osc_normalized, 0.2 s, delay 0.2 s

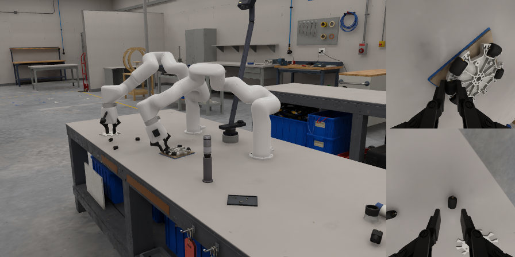R 598 -465 834, 0 1 -100, 71 -70 0, 38. L 456 -24 800, -32 20 -93, -84 40 38, 20. Camera 1299 1582 1344, -53 -82 -24, -84 55 -2

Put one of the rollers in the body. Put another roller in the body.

[0.012, -0.002, -0.102, -0.001, 0.002, -0.033, 0.16, -0.005, -0.002, 0.058, 0.000, 0.000, 0.000, 0.29]
